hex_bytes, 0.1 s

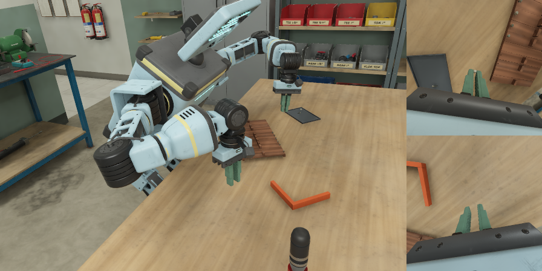R 46 567 785, 0 100 0, -78 0 -63, 17. L 313 601 1331, -10 99 -12, -99 -11 -7, 6. Base. Camera 674, -3 47 88, 100 7 0

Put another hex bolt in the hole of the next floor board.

800800800800800800D9484D84182976B87B9D8FFF800800800
